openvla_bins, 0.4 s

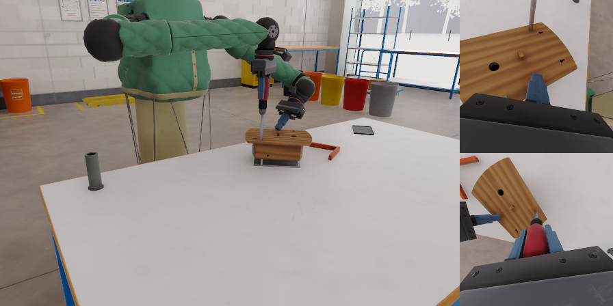R 117 -205 1172, -1 94 34, -45 30 -84, 35. L 196 -105 1345, -56 78 -29, -70 -25 67, 0. Camera 477, 1 -94 -34

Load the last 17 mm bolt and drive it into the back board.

128 128 128 128 128 128 58 128 128 128 128 128 128 0
